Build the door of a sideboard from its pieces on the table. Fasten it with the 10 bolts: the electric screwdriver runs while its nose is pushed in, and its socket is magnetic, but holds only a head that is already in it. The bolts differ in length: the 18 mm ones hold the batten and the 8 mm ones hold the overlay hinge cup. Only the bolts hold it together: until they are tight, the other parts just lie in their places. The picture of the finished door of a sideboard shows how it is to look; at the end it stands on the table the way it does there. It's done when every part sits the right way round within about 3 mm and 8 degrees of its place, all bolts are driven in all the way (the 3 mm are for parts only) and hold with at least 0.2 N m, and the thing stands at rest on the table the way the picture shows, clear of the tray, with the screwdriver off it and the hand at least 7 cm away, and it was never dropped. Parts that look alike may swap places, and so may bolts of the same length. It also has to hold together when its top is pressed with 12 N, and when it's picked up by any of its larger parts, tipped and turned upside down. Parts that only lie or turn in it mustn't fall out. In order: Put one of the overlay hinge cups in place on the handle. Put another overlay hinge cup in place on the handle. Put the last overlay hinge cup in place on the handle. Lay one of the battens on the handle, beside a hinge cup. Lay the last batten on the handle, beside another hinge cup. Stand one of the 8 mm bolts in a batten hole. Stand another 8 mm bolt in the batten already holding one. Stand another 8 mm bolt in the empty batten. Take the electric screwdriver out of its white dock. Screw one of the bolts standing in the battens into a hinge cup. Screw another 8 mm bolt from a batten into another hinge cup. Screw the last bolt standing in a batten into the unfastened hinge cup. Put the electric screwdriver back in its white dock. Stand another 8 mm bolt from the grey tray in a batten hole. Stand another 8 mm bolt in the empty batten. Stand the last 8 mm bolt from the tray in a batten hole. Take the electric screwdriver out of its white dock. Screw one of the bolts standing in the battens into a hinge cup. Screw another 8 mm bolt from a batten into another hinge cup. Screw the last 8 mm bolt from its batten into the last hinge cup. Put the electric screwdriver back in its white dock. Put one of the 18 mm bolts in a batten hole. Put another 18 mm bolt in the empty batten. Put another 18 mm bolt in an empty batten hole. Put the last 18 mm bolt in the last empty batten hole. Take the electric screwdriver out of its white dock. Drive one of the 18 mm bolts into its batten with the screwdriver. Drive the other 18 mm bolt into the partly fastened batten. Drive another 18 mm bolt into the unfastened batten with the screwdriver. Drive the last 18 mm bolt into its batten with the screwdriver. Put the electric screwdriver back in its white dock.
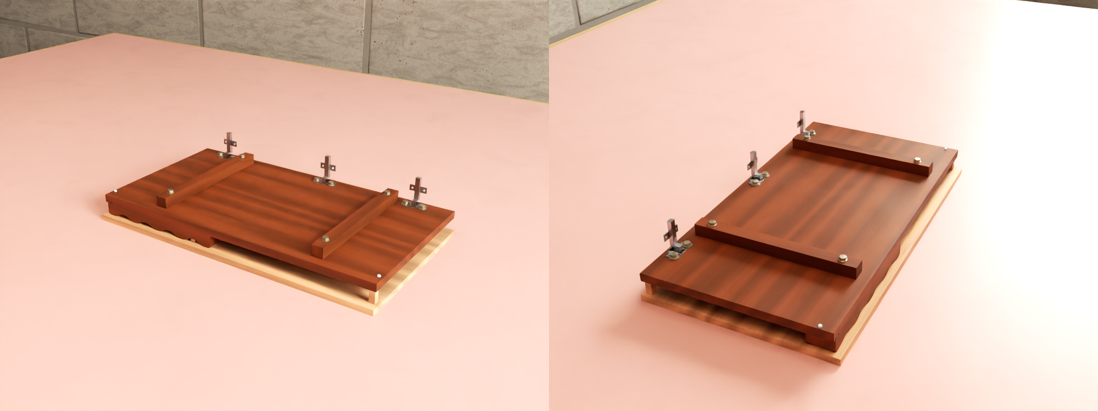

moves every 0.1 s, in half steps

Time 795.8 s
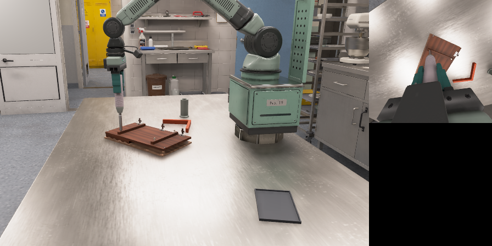C517 R439562560502600500508499600032e507460566

hold
R500506498
hold
hold
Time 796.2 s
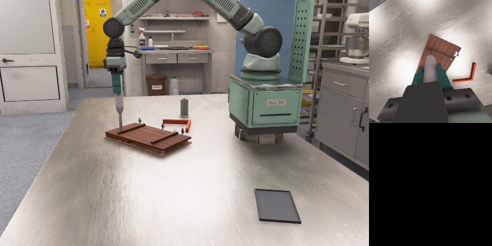C517 R439562560502600501508499600032e507460566

R500506500
hold
hold
hold
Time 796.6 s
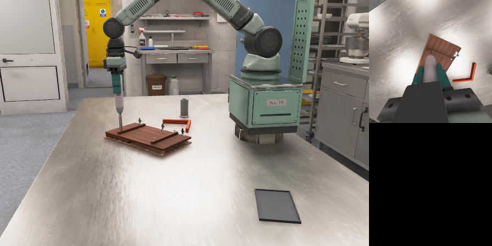C517 R439562560502600501508499600032e506460566

hold
R500506500
hold
hold
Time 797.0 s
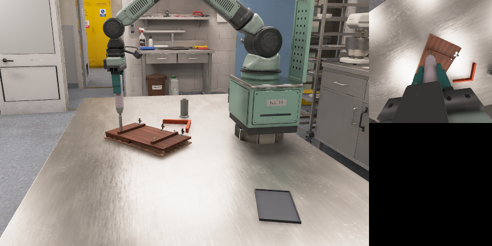C517 R439563560502600500508499600032e506460566

hold
R500506500
hold
hold
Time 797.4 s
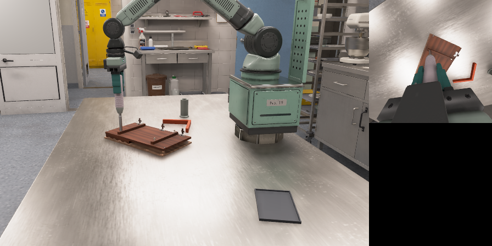C517 R439563560502600500508499600032e506460566

hold
hold
R500506500
hold
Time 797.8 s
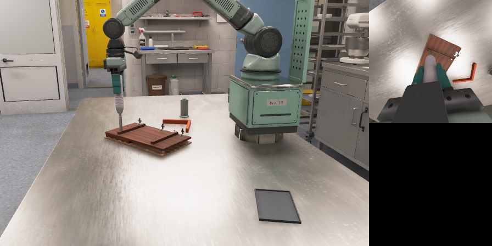C517 R439563560502600500508499600032e506460566

hold
hold
R500506500
hold
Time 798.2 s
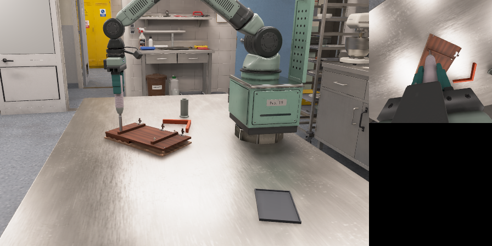C517 R439563560502600500508499600032e506460566

hold
hold
hold
R500506498
